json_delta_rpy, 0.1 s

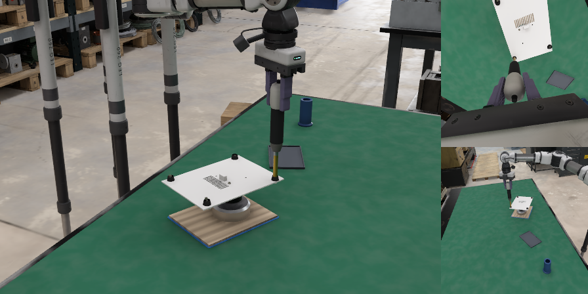R 737 -392 281, 0 1 -100, -87 50 0, 35. Base. Camera 1157 -1436 670, -43 81 -40, 88 47 -1

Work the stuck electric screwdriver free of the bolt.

{"arm": {"grip": 0.23}}
